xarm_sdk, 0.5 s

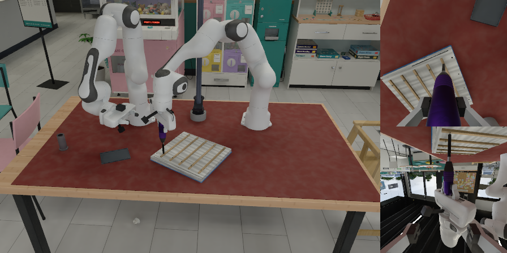R 402 -316 212, 34 94 -9, -94 35 0, 70. L 440 -156 186, 2 -4 -100, -81 -58 0, 35. Camera 1731 66 973, -86 -6 -51, -7 100 0
right.set_servo_cartesian([402.5, -315.8, 212.2, 179.1, 85.0, -111.1])
right.set_gripper_position(745)
left.set_servo_cartesian([440.1, -155.9, 186.4, 179.8, -2.7, -54.2])
left.set_gripper_position(376)

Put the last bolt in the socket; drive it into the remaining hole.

left.set_servo_cartesian([439.5, -156.0, 178.4, 179.8, -2.8, -54.2])
left.set_gripper_position(271)
